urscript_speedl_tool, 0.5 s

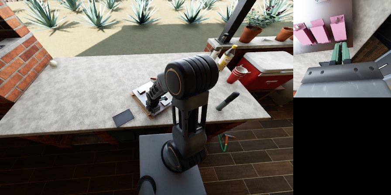R 45 650 351, 3 100 2, 60 0 -80, 6. Base. Head -4 54. Camera 716, 0 81 59, 100 0 0

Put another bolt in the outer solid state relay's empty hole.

speedl(in_tool([0.001, 0.001, 0.006, 0.00, 0.00, 0.03]), a=5)
rq_move(255)
set_base([0.000, 0.000, 0.000])
set_head([0.00, 0.00])
